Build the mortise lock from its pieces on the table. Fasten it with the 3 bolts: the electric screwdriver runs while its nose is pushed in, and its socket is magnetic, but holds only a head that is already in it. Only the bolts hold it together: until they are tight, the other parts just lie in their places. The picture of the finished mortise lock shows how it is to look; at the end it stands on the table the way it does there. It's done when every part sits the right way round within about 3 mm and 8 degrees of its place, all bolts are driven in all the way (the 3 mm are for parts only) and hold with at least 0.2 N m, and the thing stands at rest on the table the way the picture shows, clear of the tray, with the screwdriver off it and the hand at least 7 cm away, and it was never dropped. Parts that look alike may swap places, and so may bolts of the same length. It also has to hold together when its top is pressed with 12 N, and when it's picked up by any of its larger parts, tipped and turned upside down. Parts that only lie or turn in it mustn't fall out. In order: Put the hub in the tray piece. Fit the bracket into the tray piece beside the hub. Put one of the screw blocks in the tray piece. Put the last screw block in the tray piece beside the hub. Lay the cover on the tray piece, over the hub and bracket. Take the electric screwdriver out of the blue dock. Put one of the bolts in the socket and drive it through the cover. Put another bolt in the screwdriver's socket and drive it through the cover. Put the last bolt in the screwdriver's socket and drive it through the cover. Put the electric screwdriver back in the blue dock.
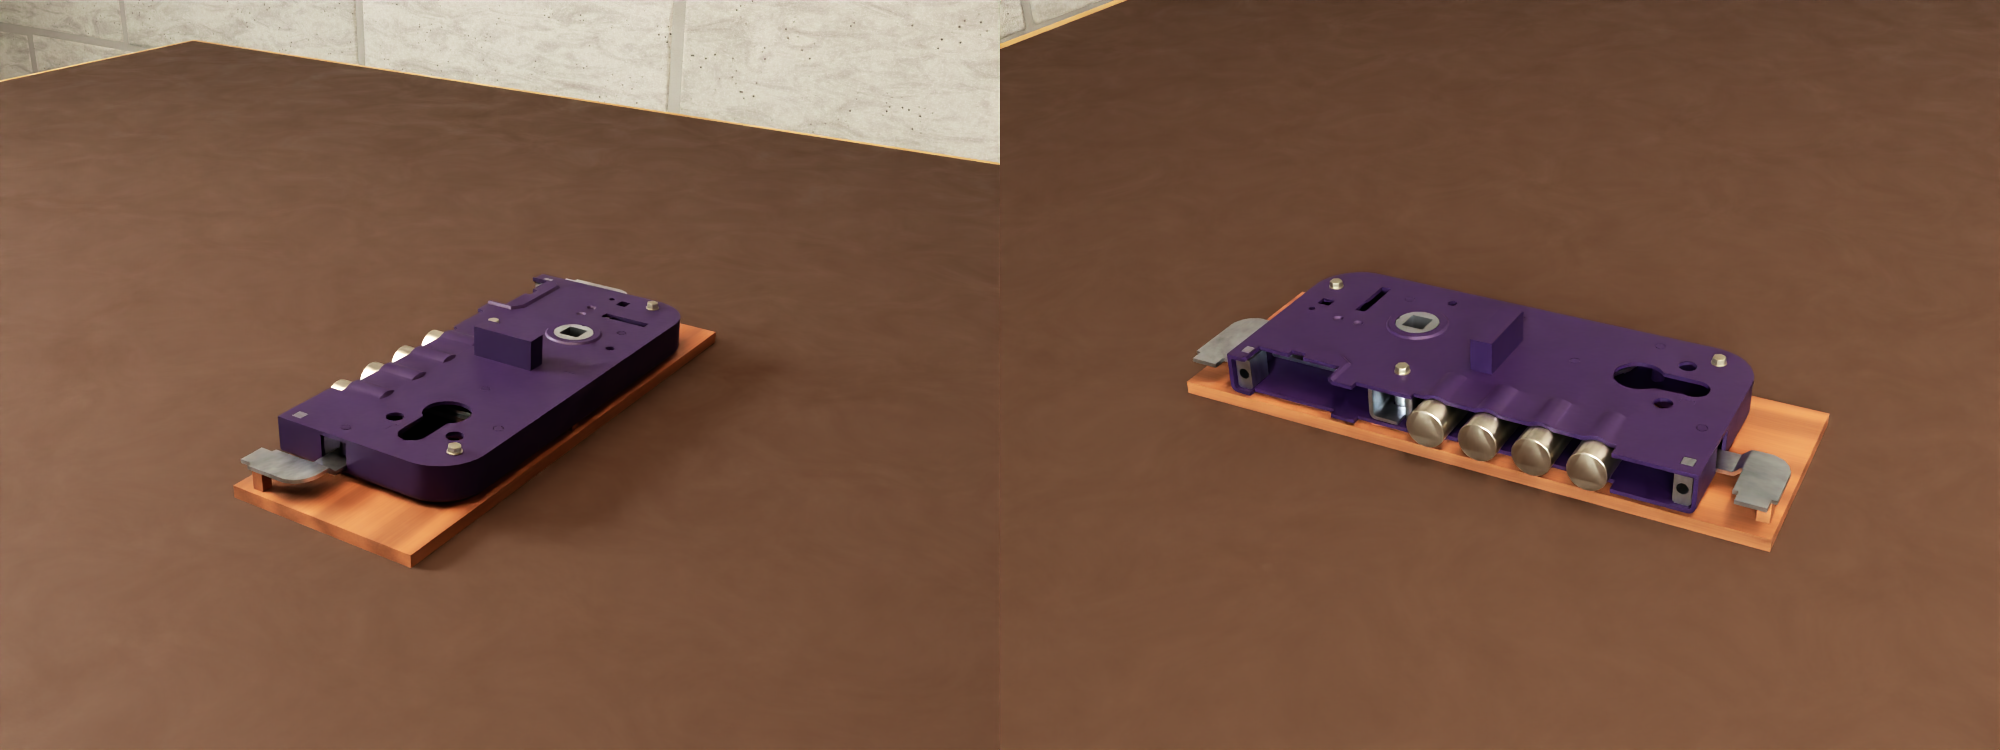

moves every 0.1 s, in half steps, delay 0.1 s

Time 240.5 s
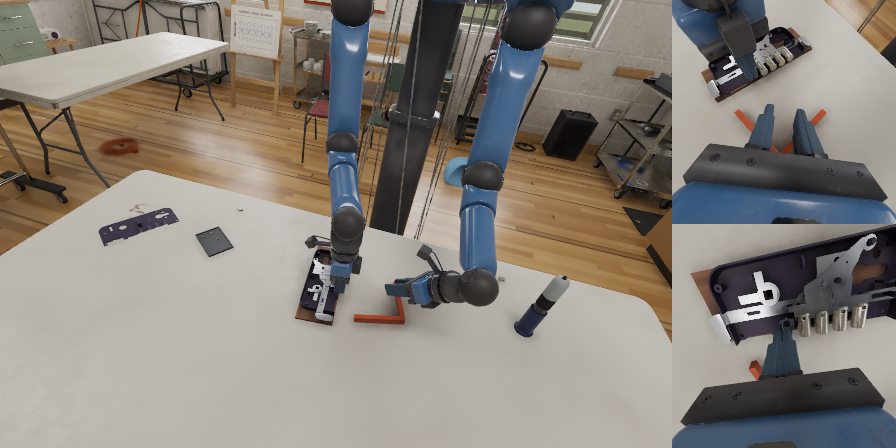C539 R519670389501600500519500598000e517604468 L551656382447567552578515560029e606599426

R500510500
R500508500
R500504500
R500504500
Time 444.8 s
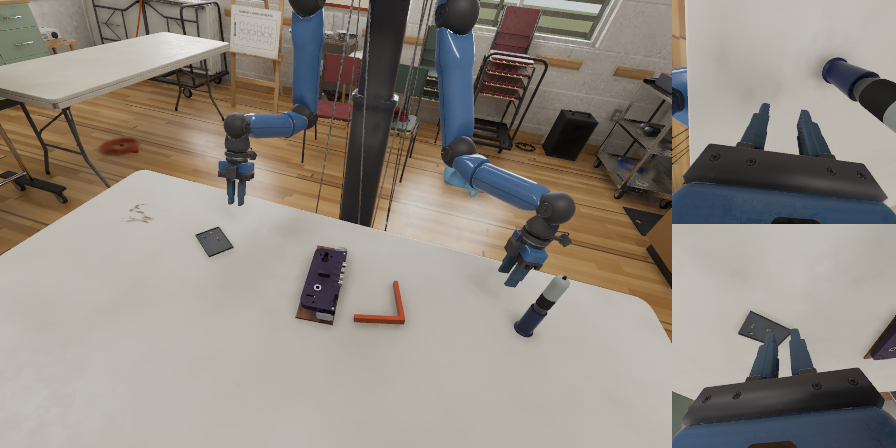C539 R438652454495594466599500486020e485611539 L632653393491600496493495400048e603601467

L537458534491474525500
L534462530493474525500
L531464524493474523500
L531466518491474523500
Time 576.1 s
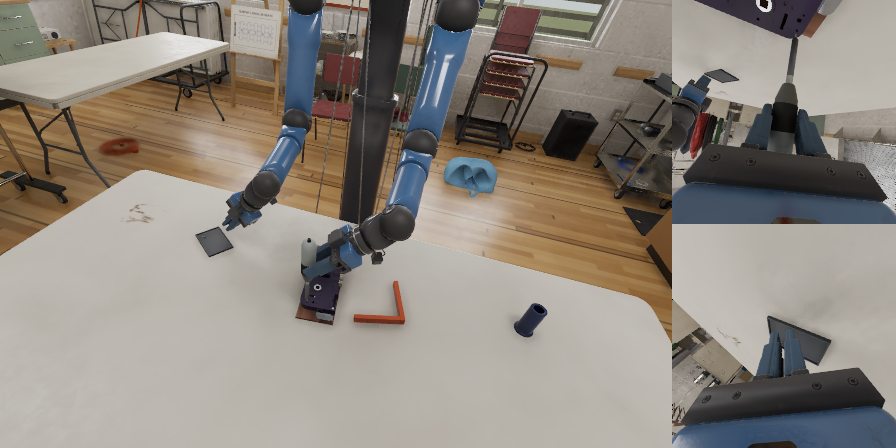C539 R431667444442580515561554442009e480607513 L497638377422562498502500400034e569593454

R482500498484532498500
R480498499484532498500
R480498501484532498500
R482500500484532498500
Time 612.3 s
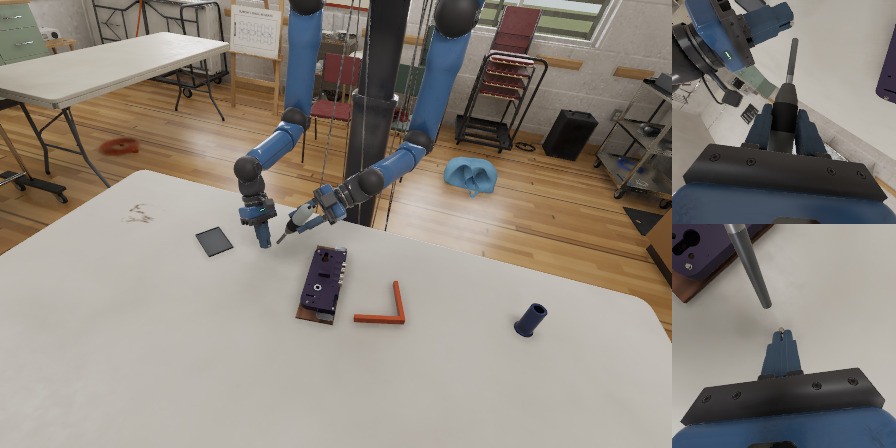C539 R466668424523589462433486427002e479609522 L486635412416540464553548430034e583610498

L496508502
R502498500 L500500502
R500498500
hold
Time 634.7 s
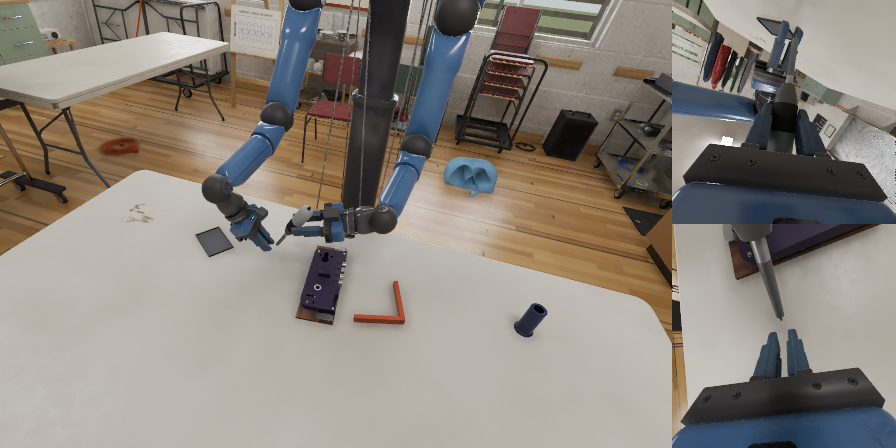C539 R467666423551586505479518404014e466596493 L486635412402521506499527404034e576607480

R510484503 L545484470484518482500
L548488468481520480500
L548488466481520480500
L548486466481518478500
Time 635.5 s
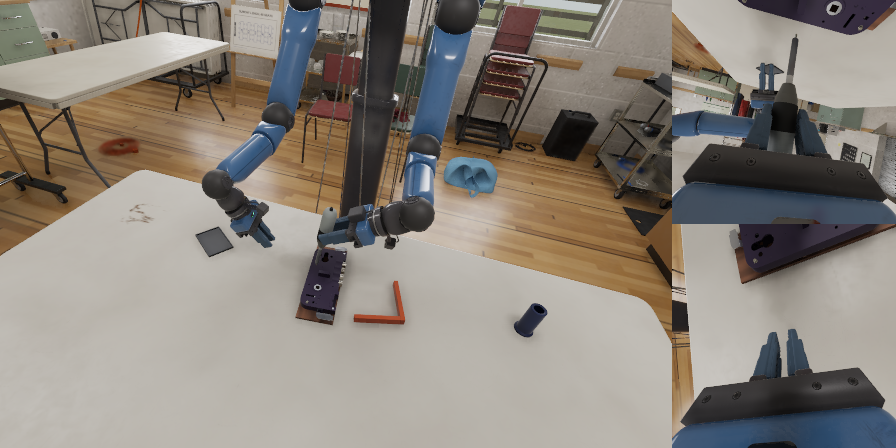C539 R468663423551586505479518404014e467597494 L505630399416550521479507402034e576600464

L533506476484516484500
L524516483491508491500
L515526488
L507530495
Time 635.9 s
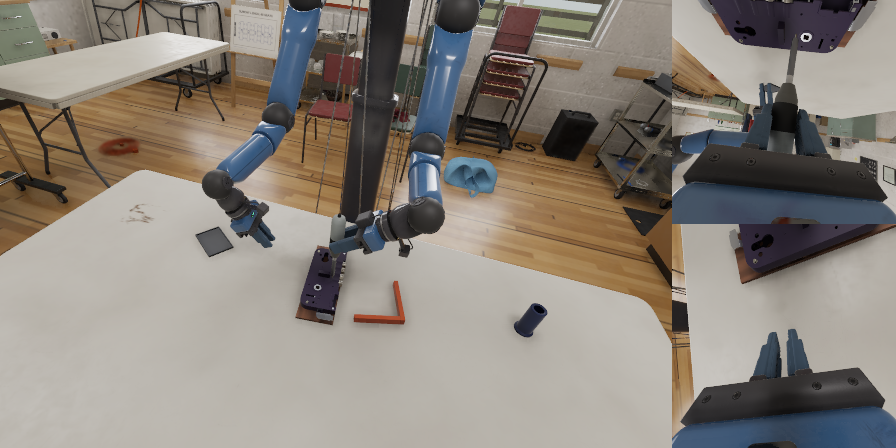C539 R468663423551586505479518404014e467597494 L513633393425562525469500405034e576596457

L504524499
hold
L500500500
L500498502
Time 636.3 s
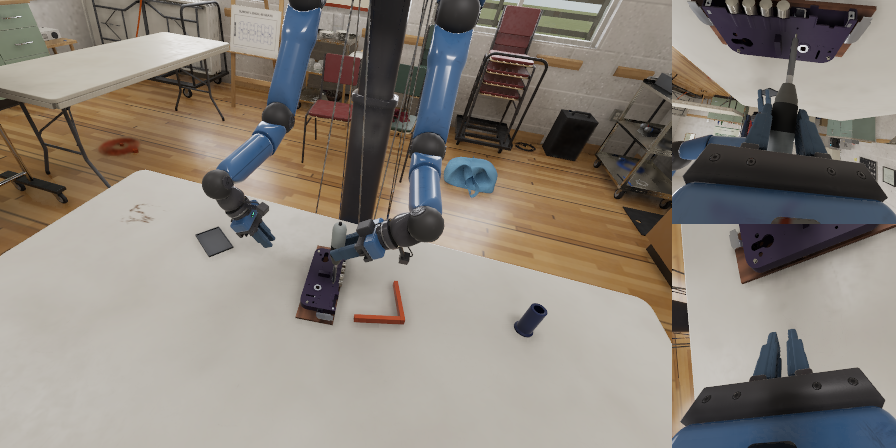C539 R468663423551586505479518404014e467597494 L514637392425562524469500405034e576596456

L500498502
hold
hold
hold
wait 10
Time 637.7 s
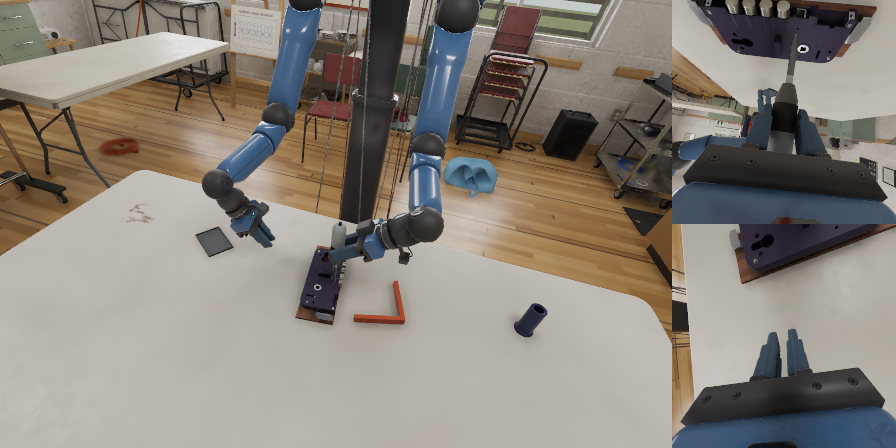C539 R468663423551586505479518404014e467597494 L514637392425562524469500405034e576596456

hold
hold
hold
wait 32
L504504499
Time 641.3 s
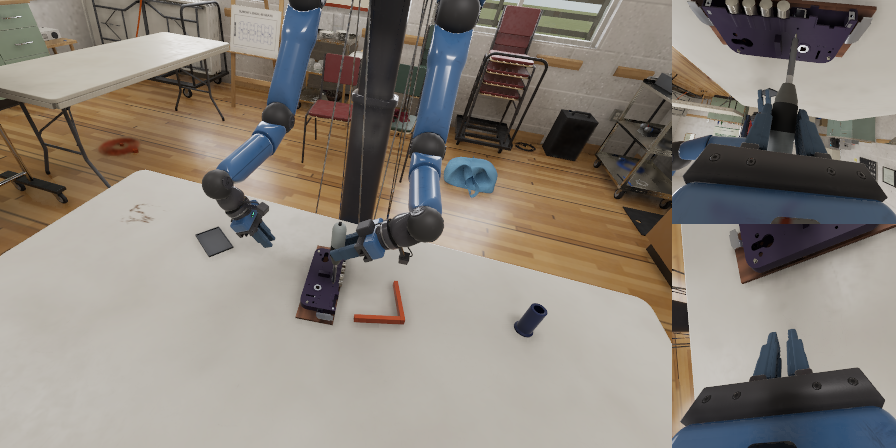C539 R468663423551586505479518404014e467597494 L514637392425562524469500405034e576596456

L508510499
L506508499
L500502500500500500500
L498500500
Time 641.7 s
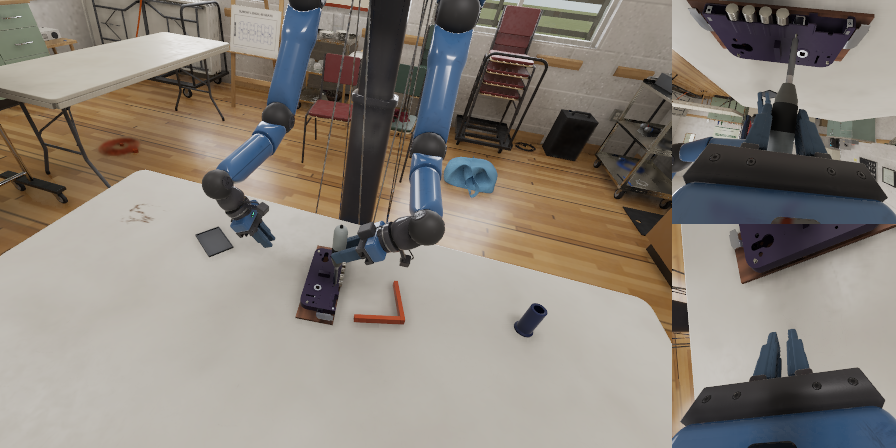C539 R468663423551586505479518404014e467597494 L515639392425562524469500405034e576596456

L498500500
L498500500
L498500500
hold
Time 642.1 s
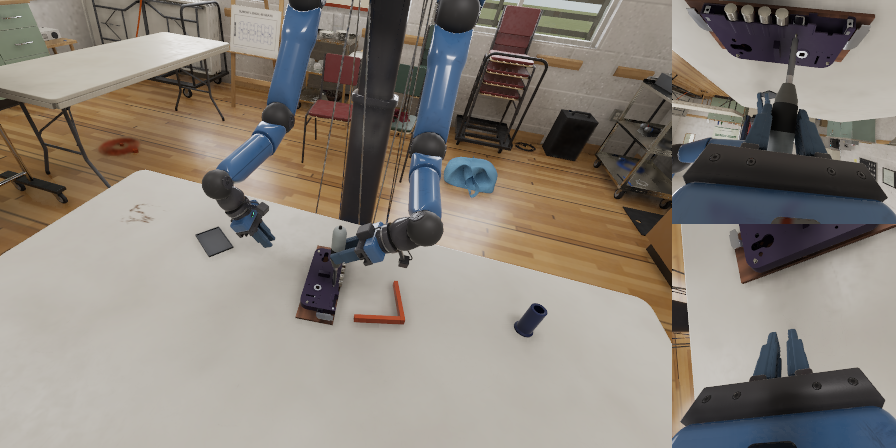C539 R468663423551586505479518404014e467597494 L514640392425562525469500405034e576596456

L500500502
L498500500
hold
hold
L500498502
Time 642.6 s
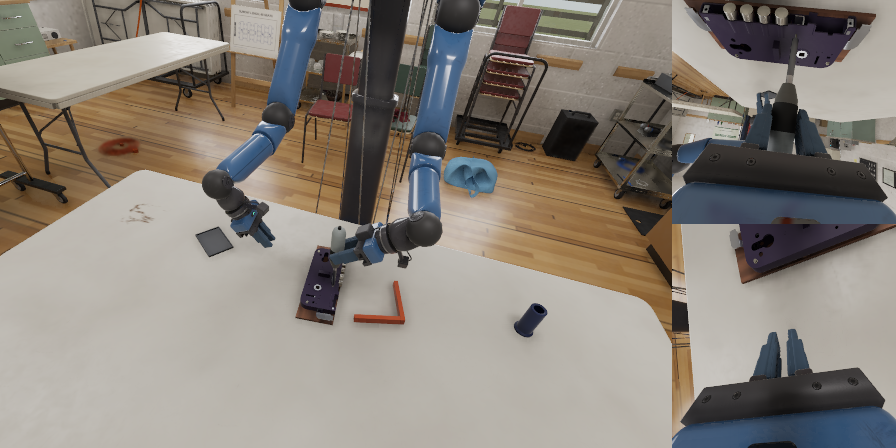C539 R468663424551586505479518404014e467597494 L514640392425562525469500405034e576595455

L500498502
L498498500
L500498500
L502498500
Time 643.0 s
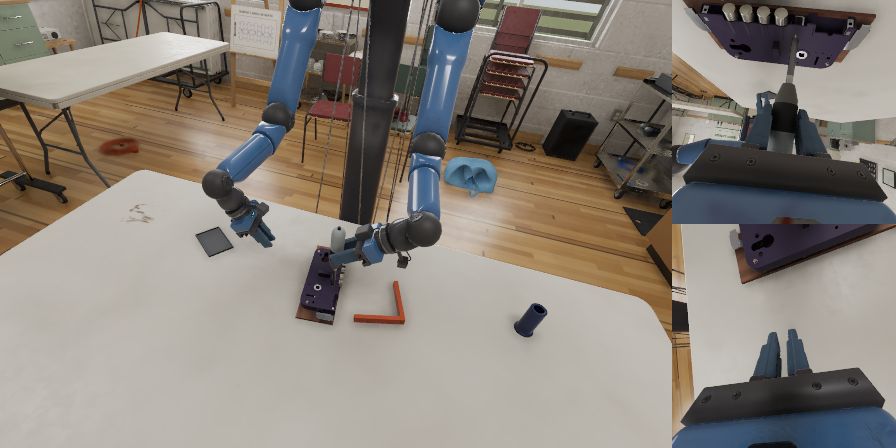C539 R468663423551586505479518404014e467597494 L513640392426562524469500405034e576595455

L502500500
hold
hold
hold
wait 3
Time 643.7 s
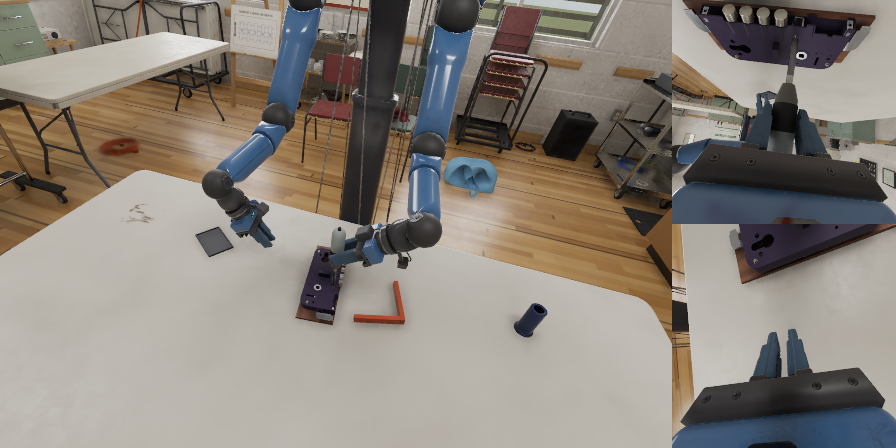C539 R468663423551586505479518404014e467597494 L514641392426562525469500405034e576595455

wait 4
L502500500
L502502500
L502504500
L500506500
L500506500
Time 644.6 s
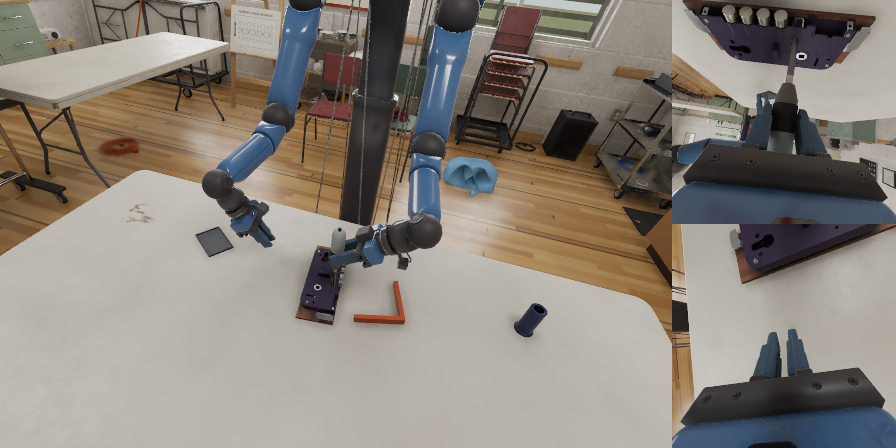C539 R468663424551586505479518404014e467597494 L514641392425562525469500405034e576595455

hold
L502506500
hold
hold
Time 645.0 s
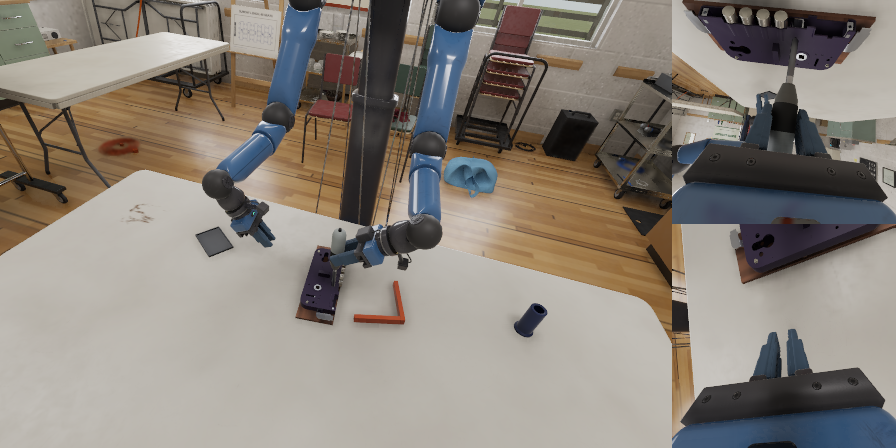C539 R468663424551586505479518404014e467597494 L514641392425561525468500405034e576595455

hold
hold
hold
L500506500
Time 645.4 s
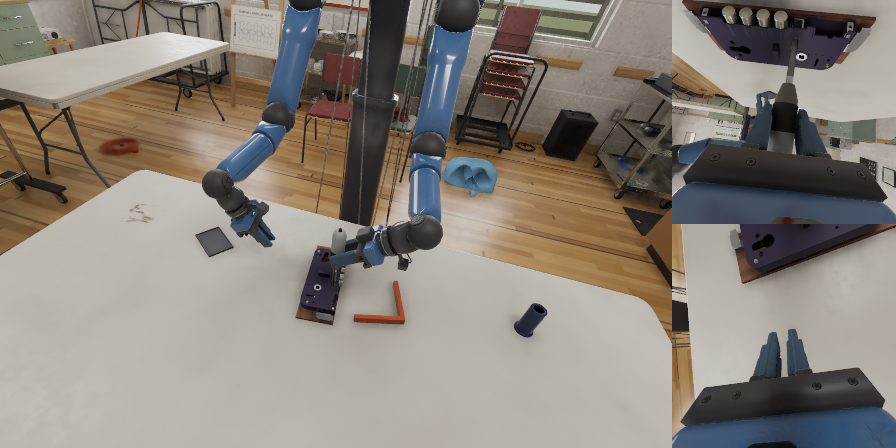C539 R468663424551586505479518404014e467597494 L514641392425561525468500405034e576595455

hold
hold
L500506502
hold
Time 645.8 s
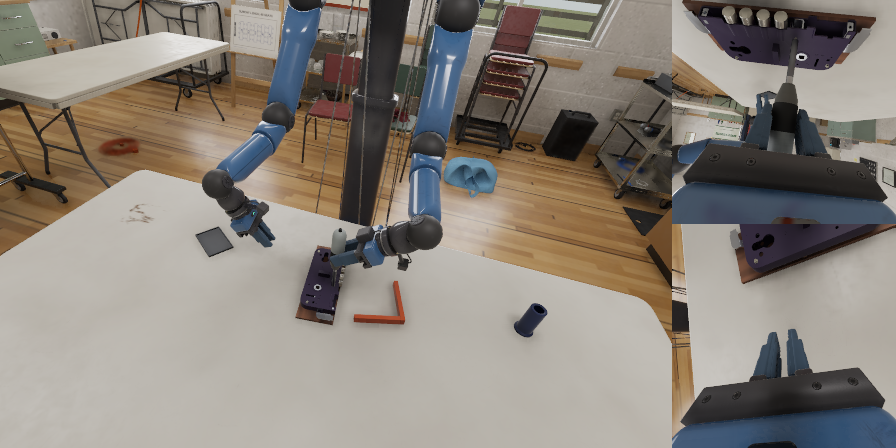C539 R468663424551586505479518404014e467597494 L514641392425561525468500405034e576595455

hold
hold
hold
hold
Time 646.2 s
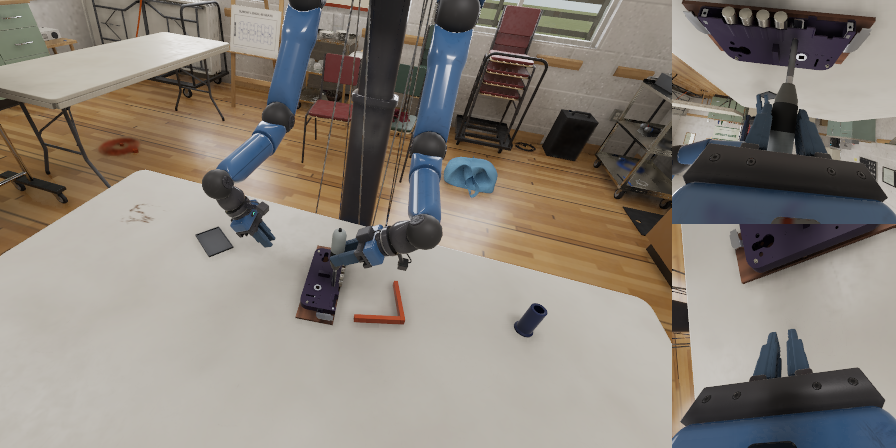C539 R468663424551586505479518404014e467597494 L514641392425561525469500405034e576595455

L500506500
hold
L500506502
hold
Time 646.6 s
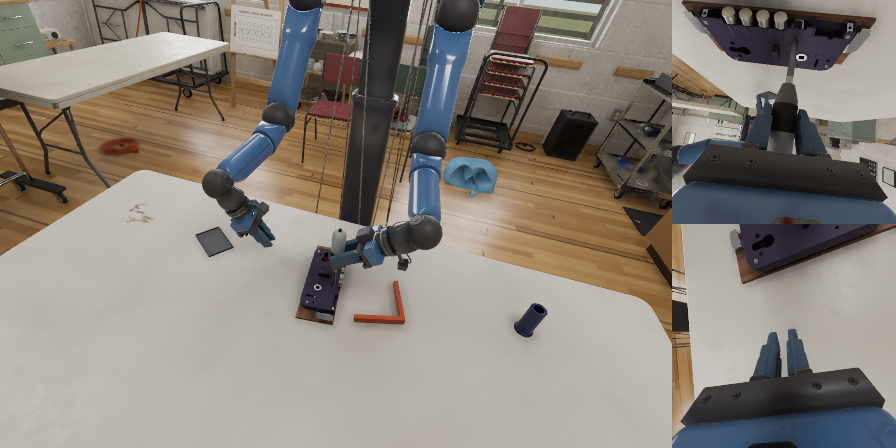C539 R468663424551586505479518404014e467597494 L514642392425561525469500405034e576595455

hold
L500506500
hold
hold
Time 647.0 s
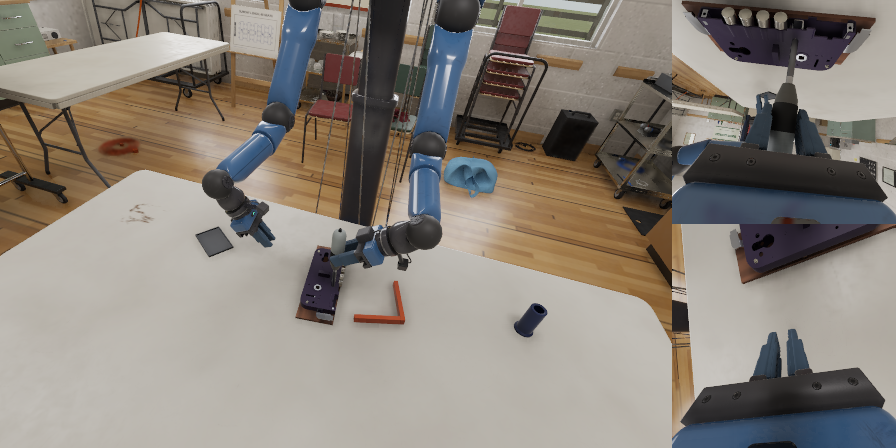C539 R468663424551586505479518404014e467597494 L514642392425561525469500405034e576595455

hold
L500506500
L500508500
hold
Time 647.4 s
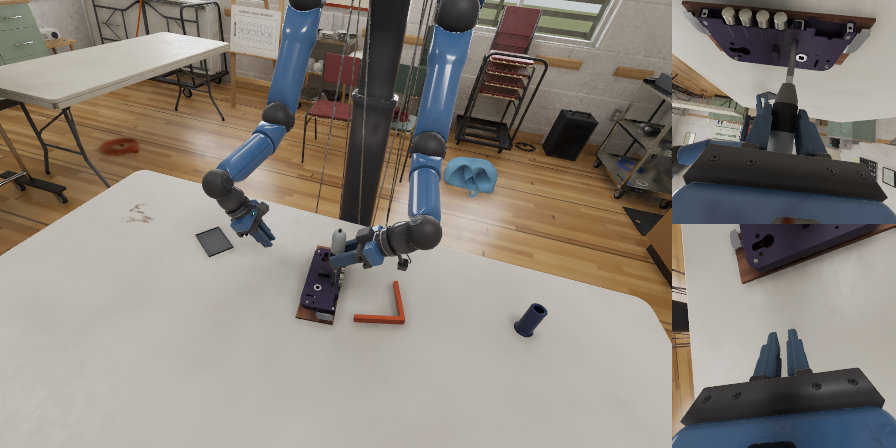C539 R468663424551586505479518404014e467597494 L514642392425561525469500405034e576595455

hold
hold
hold
hold
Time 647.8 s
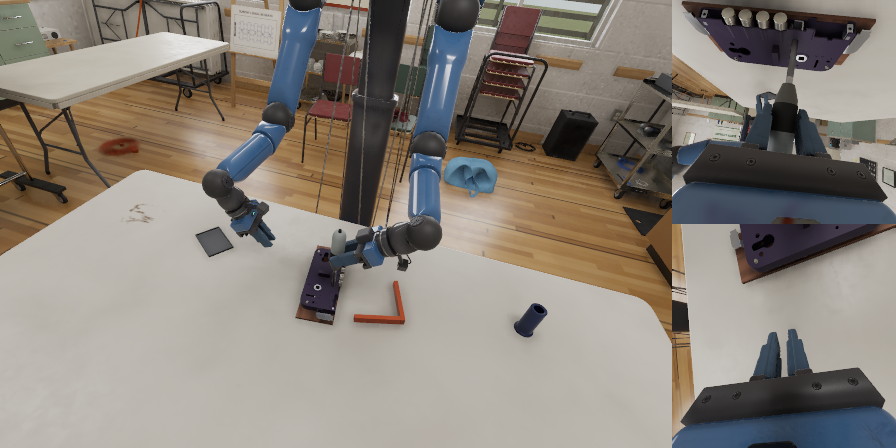C539 R468663424551586505479518404014e467597494 L514642392425561525469500405034e576595455

L500508500
hold
hold
hold
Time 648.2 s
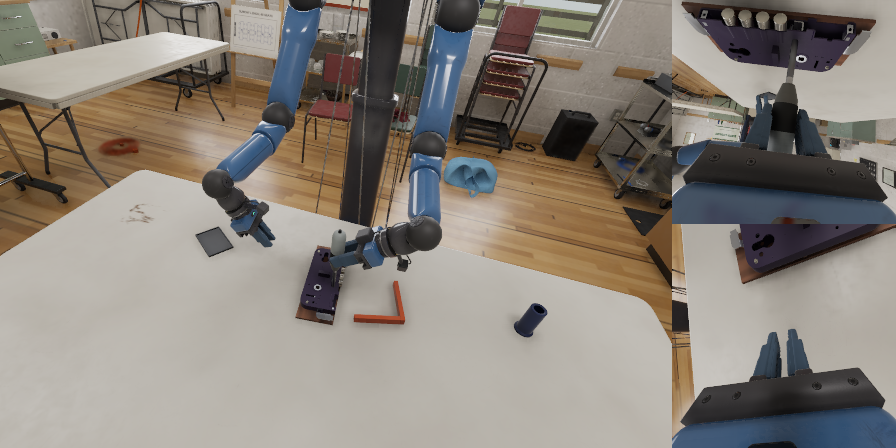C539 R468663424551586505479518404014e467597494 L514642392425561525469500405034e576595454

hold
hold
hold
hold
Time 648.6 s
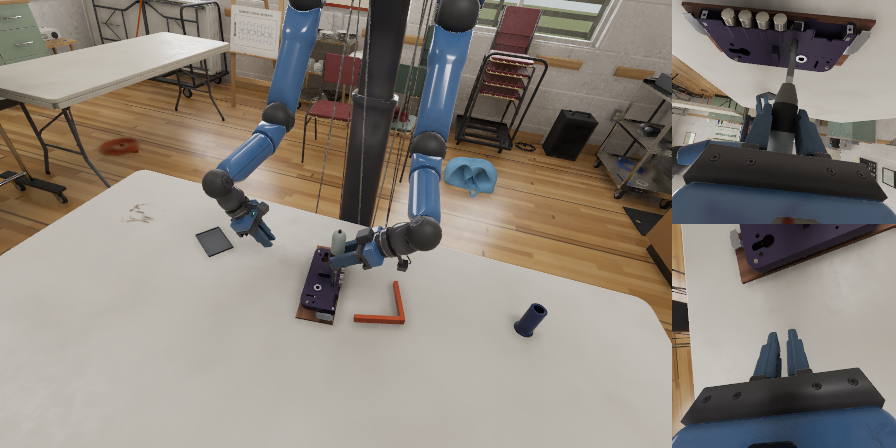C539 R468663424551586505479518404014e467597494 L514642392425561525469500405034e576595454

hold
hold
hold
hold
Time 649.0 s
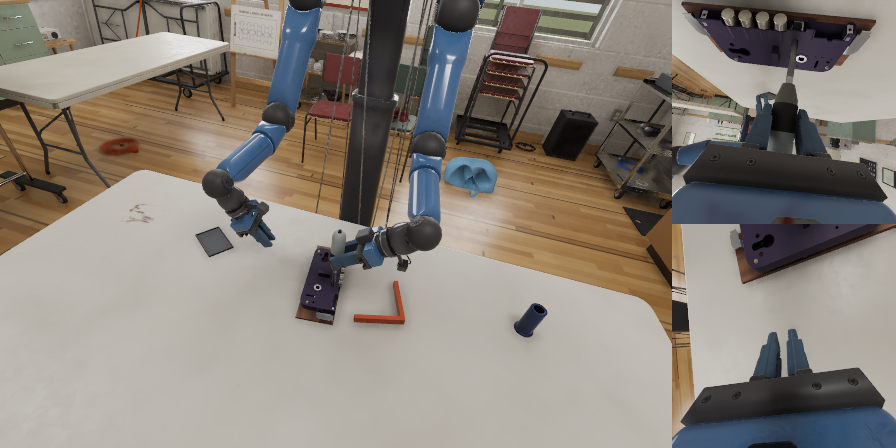C539 R468663424551586505479518404014e467597494 L514642392425561525469500405034e576595454

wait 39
L500504500
L500500500
L500494500
L500490502
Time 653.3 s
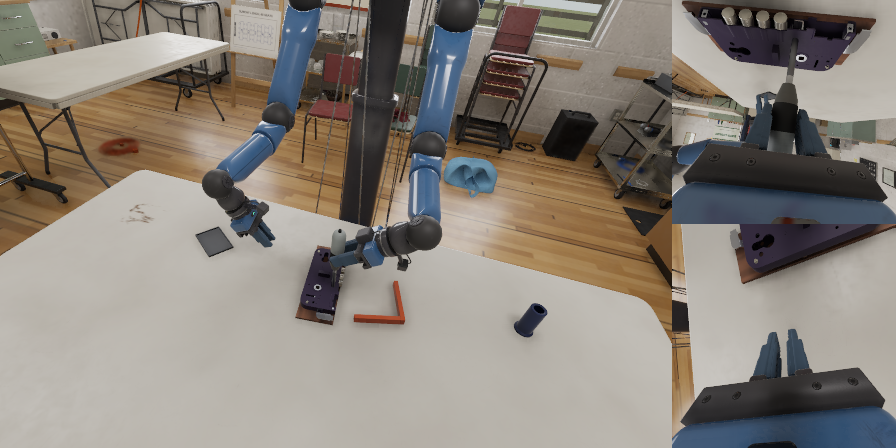C539 R468663424551586505479518404014e467597494 L514642392425561525469500405034e576595454

L502478502
L502464500
L500460502
L498462502
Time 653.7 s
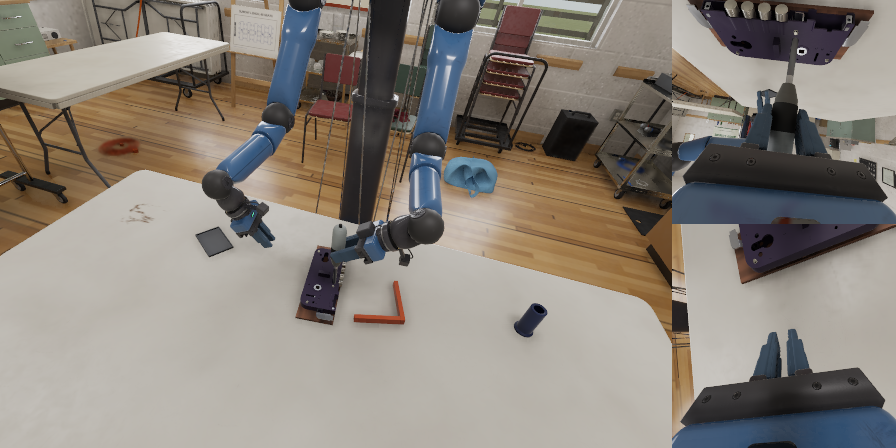C539 R468663423551586505479518404014e467597494 L514637392426562524469500405034e576596455

L498472502
hold
L500494500
hold
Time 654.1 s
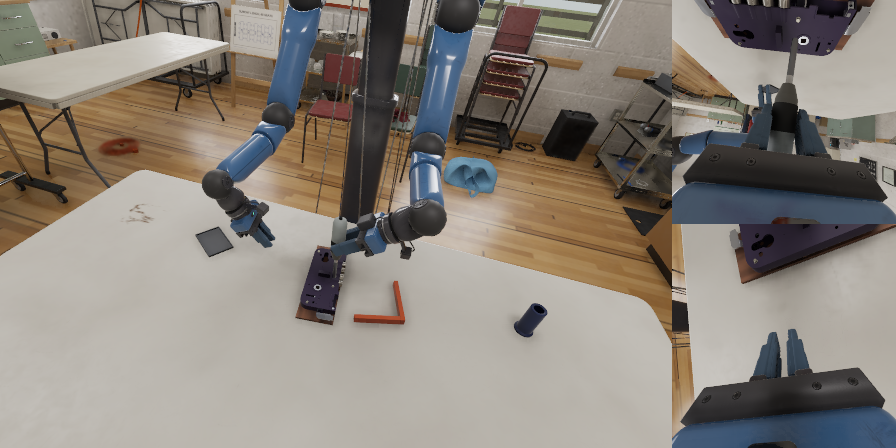C539 R468663423551586505479518404014e467597494 L514632392426562524469500405034e576596456

hold
L500498502
hold
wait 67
L508496499500498500500
